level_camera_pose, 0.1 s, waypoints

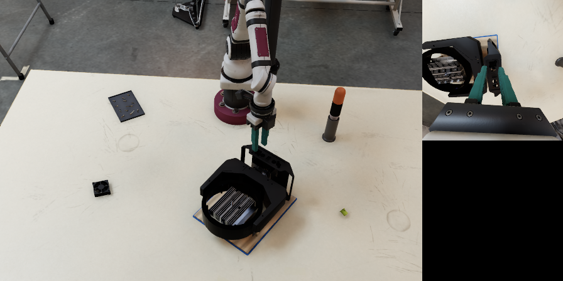R 141 1082 987, 2 100 0, 78 -2 63, 26. Camera 1267, 0 73 68, 100 0 0
R535770497502600500578498563026

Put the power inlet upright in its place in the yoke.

R537768496503600500578498563026
